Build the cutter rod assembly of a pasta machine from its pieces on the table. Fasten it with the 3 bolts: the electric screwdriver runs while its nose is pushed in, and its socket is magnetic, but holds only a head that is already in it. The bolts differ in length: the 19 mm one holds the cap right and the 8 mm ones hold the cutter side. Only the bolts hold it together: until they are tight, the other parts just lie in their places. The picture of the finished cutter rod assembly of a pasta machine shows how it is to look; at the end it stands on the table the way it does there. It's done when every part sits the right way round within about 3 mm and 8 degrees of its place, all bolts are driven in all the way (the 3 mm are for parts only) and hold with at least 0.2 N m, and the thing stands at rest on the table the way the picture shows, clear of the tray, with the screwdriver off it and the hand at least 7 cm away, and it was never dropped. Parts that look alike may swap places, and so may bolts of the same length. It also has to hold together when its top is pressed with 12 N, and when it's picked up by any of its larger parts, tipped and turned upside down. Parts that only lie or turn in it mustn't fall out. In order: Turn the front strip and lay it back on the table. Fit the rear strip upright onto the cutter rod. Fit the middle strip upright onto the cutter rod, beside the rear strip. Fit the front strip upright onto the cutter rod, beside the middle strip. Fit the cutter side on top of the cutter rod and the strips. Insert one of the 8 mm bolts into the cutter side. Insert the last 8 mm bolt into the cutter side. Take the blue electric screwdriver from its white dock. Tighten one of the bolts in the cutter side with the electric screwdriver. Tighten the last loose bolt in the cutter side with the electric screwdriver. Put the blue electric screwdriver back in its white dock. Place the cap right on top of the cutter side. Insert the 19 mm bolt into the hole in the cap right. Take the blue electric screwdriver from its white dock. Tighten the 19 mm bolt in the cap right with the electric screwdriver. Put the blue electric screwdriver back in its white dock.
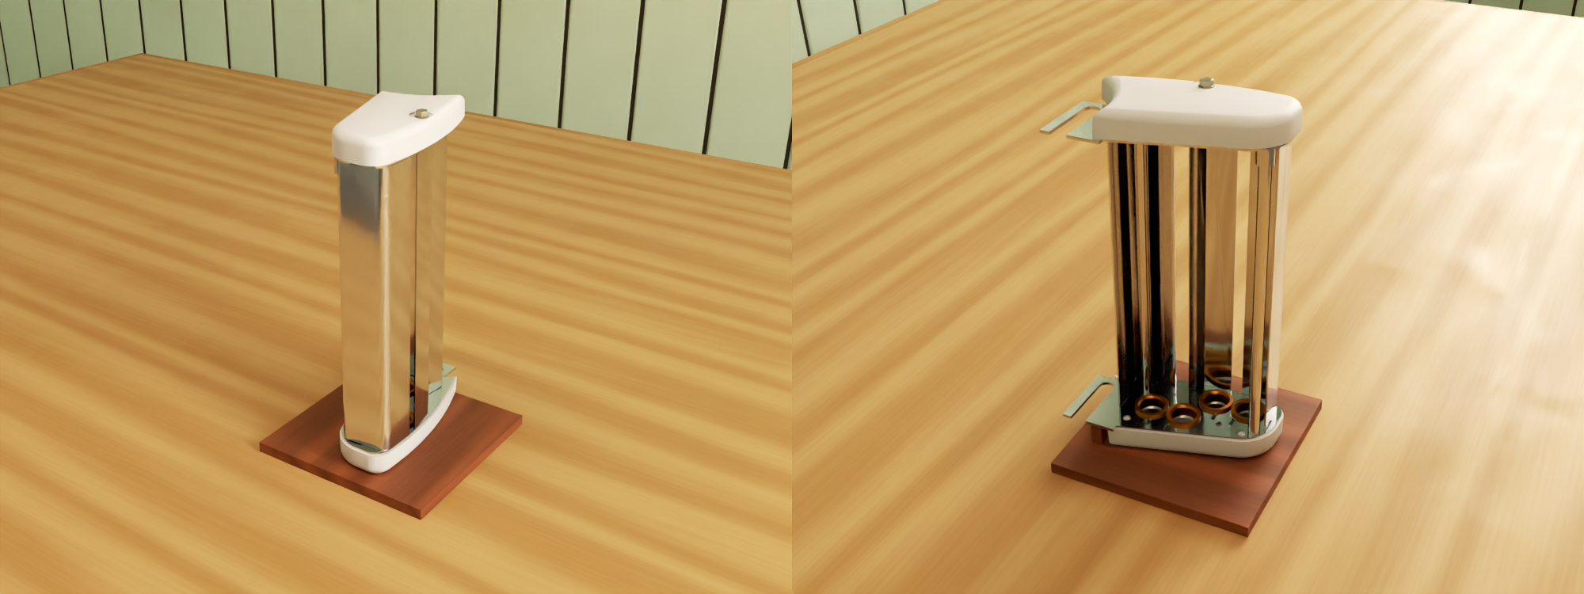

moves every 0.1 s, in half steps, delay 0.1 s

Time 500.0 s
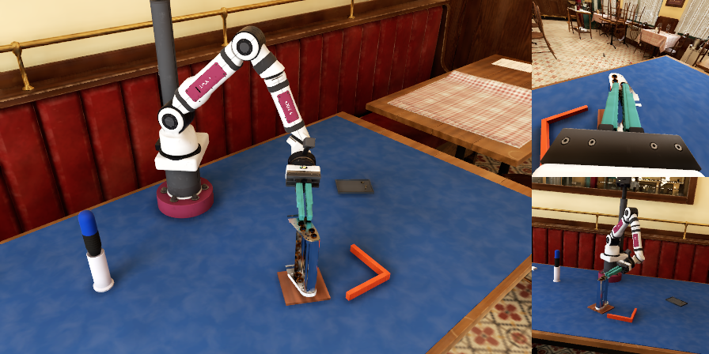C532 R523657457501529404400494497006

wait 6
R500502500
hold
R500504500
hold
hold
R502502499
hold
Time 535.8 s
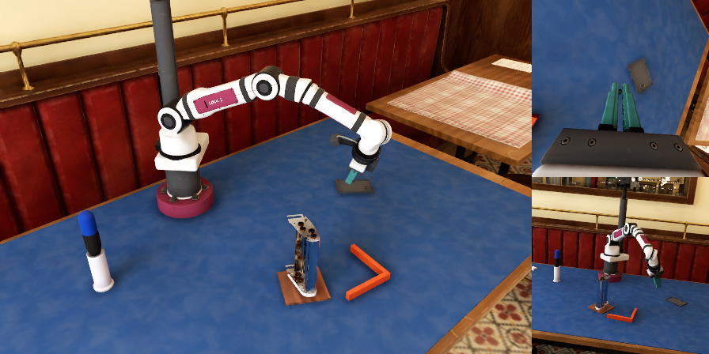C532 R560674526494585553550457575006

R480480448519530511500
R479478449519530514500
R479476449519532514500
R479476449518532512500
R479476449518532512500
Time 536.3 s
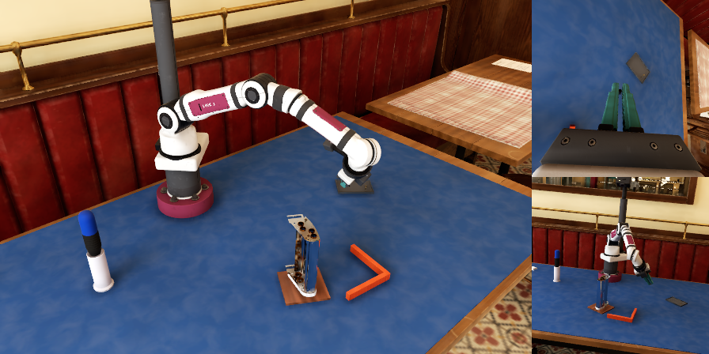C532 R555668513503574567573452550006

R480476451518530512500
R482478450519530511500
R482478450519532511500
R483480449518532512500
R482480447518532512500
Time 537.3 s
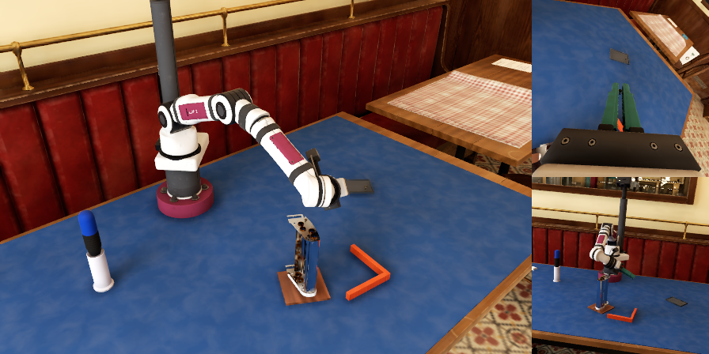C532 R545657486532553579592464486006

R480484441518532510500
R479484439518532510500
R479484439521532510500
R478486440520532508500
R477488439520532508500
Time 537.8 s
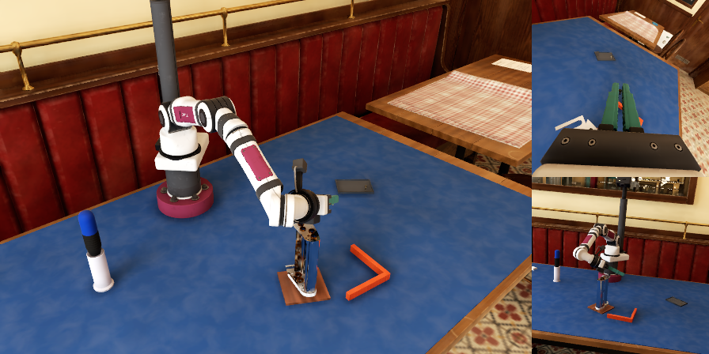C532 R539653471550543575586478455006

R473488437520532508500
R469490434522532507500
R466492434522532507500
R464494435522532507500
R465498439519530507500
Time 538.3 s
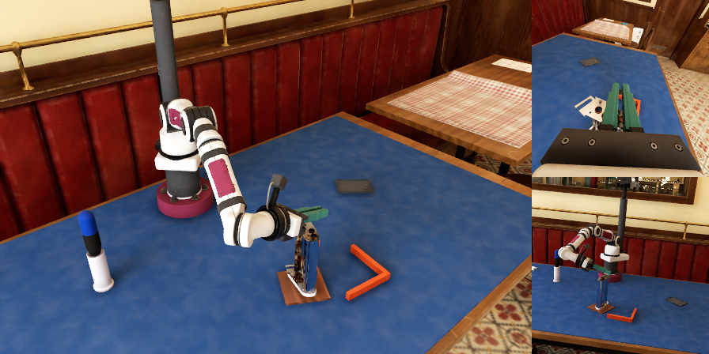C532 R532650456566534567573492432006

R464504442518528505500
R471512457515522505500
R484524479
R495528496
hold
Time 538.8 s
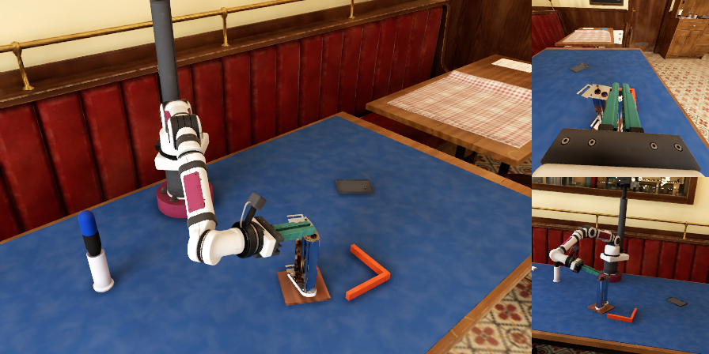C532 R524653444578529556557506418006

hold
hold
hold
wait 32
R503504498
R505508497
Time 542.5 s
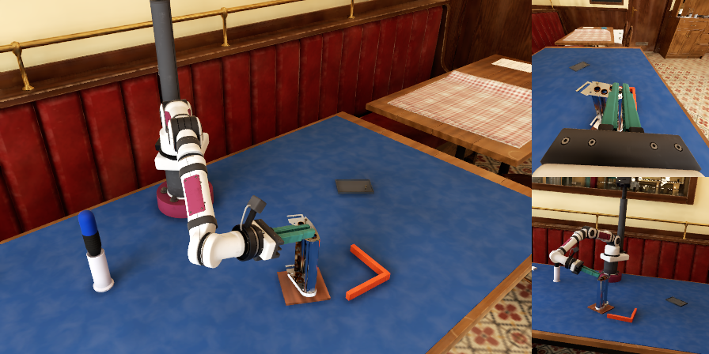C532 R524654444578529556557506418006

hold
hold
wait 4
R500502500
hold
R499502498
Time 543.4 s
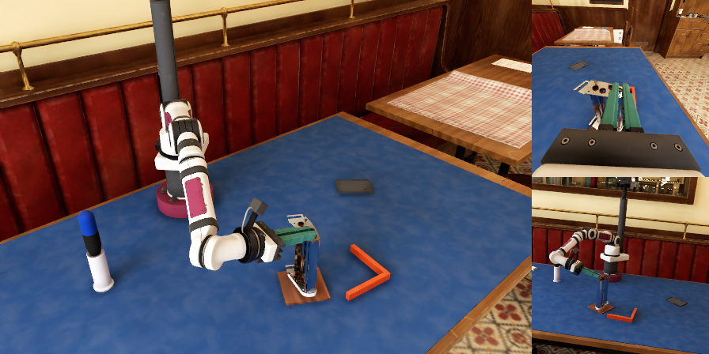C532 R525656444577529556557506418006

R497502499
hold
R500502500
R500502500
hold
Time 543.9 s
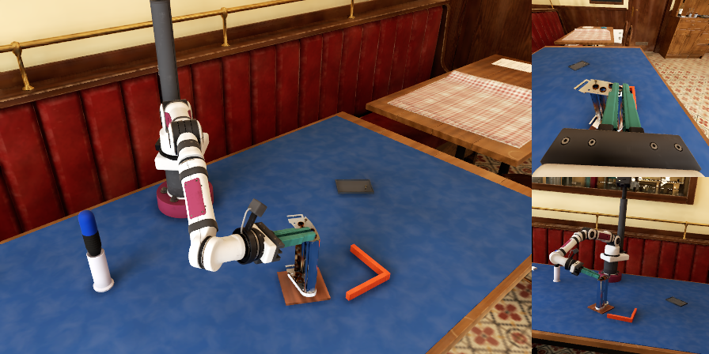C532 R525656444578529556557506418006

hold
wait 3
R500502500
R500504500
R500506500
hold
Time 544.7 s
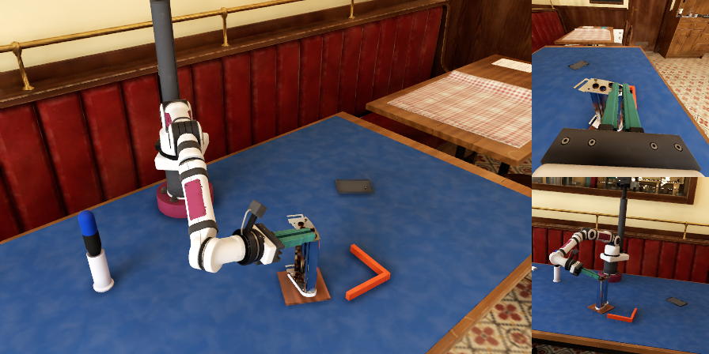C532 R525657444577529556557506418006

R500504500
R500504500
R500504500
hold
hold
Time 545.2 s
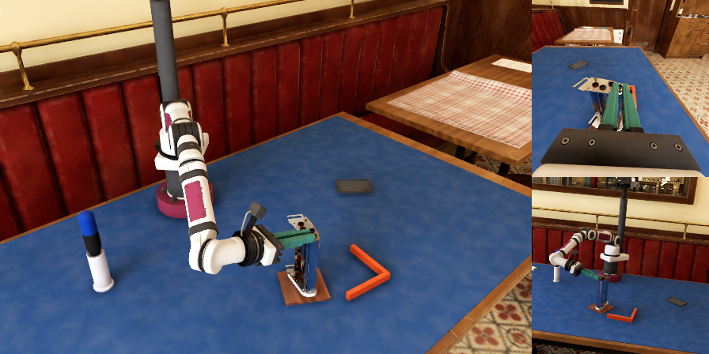C532 R525657444578529556557506418006

hold
hold
hold
hold
hold
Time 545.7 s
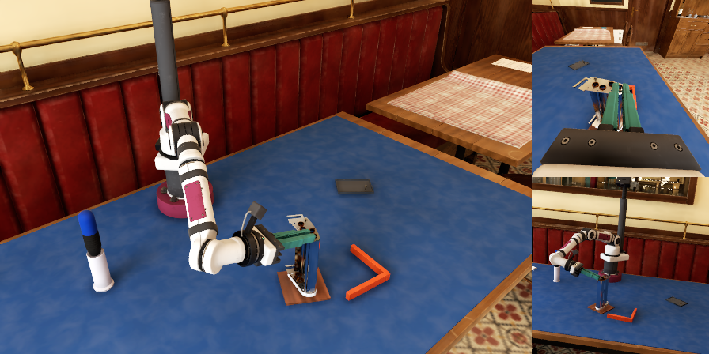C532 R525657444578529556557506418006

hold
hold
hold
hold
hold
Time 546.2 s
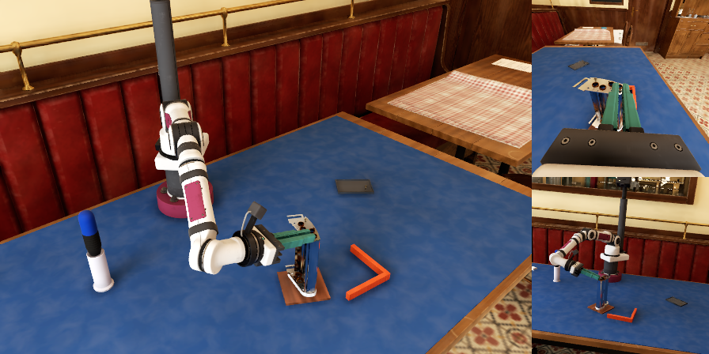C532 R525657444578529556557506418006

hold
hold
hold
hold
hold
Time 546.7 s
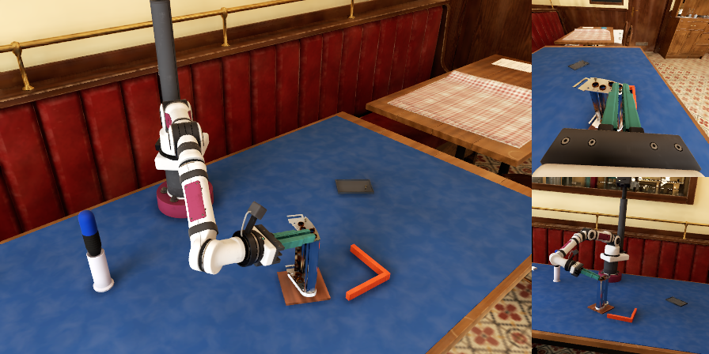C532 R525657444578529556557506418006

hold
hold
hold
hold
hold
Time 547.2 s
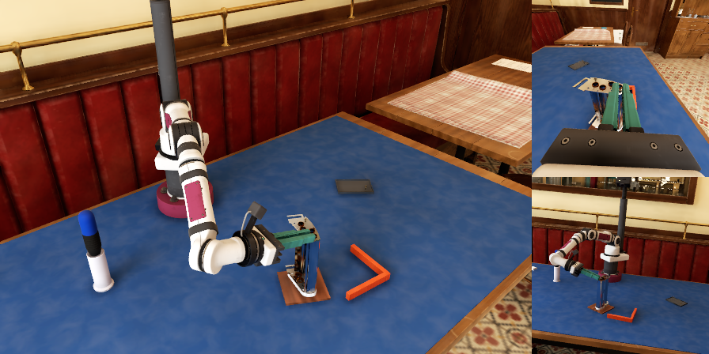C532 R525657444578529556557506418006

hold
hold
hold
hold
hold
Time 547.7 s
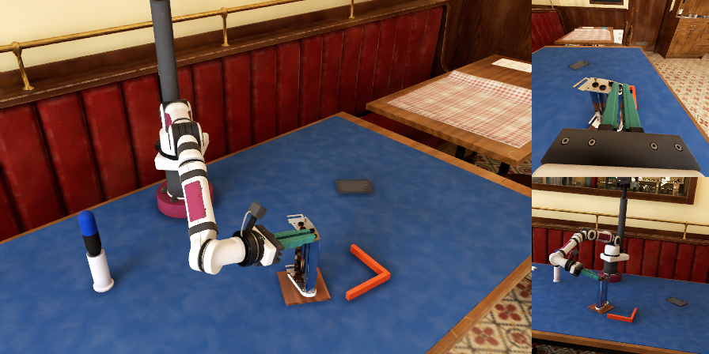C532 R525657444578529556557506418006

hold
hold
hold
hold
hold
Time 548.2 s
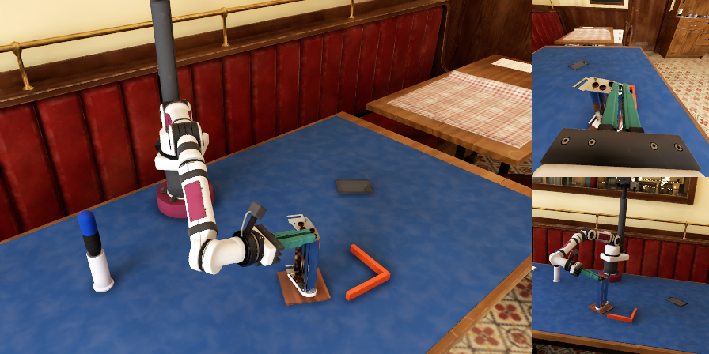C532 R525657444578529556557506418006

R499502503
hold
hold
hold
hold
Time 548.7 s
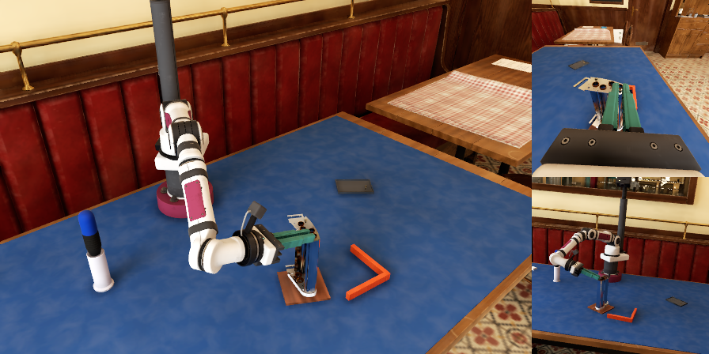C532 R525658444578529556557506418006

hold
hold
hold
hold
hold
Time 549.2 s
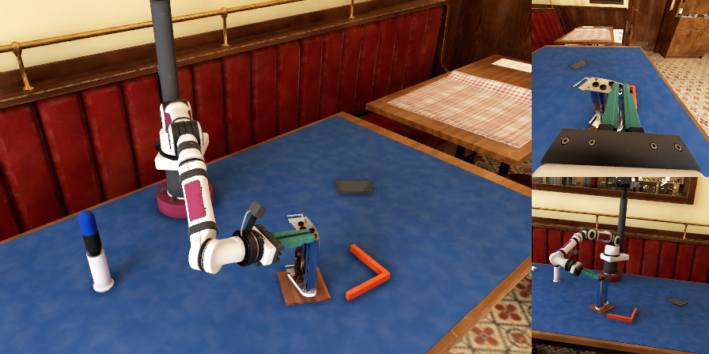C532 R525658444578529556557506418006

R501502502
R501504502
hold
R501502502
hold
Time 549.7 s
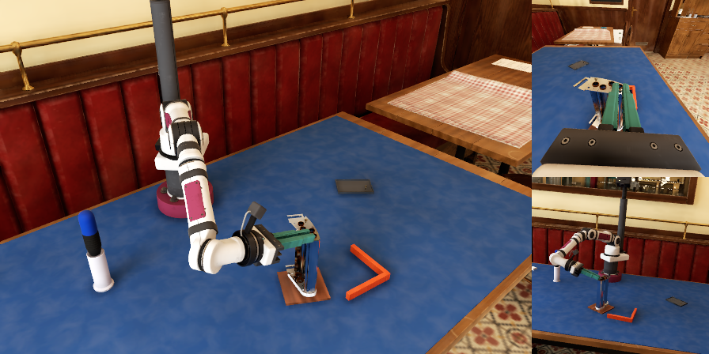C532 R525658444578529556557505418006

hold
hold
hold
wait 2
R501502502500500500514
R501502502500500500508
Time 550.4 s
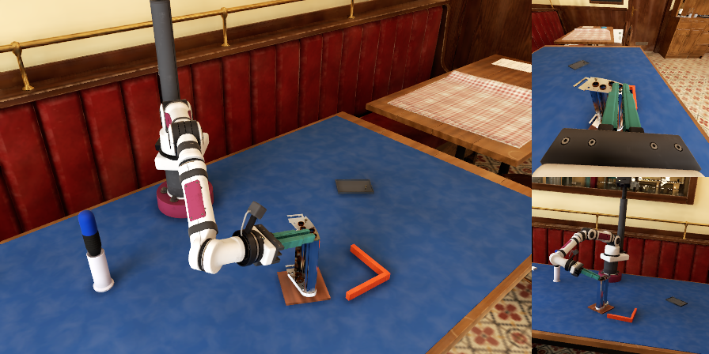C532 R525658444578529556557505418006

hold
R500502500
hold
hold
hold
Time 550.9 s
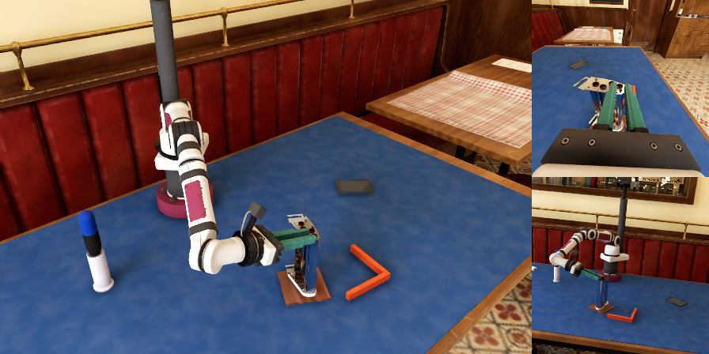C532 R525658444578529556557505418014

hold
hold
hold
R500500500
R499494498
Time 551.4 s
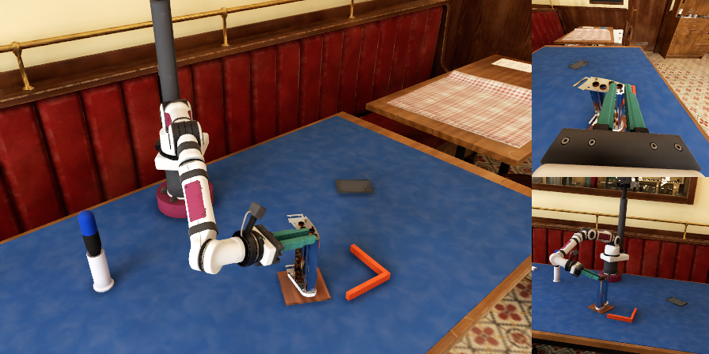C532 R525658444578529556557505418014

R499488498
R499482498
R499482498
R499488498
hold
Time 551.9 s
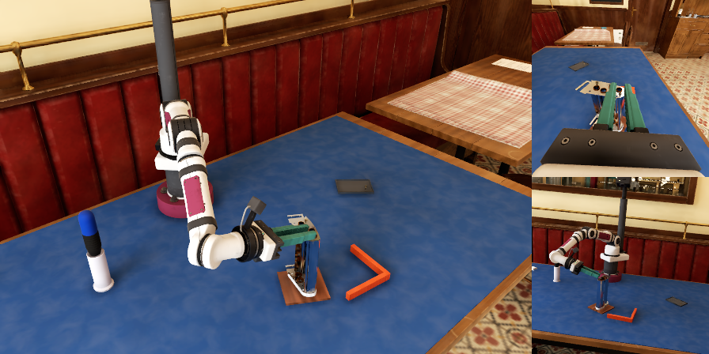C532 R524654444578529556557505418014

R500498500
hold
hold
hold
hold
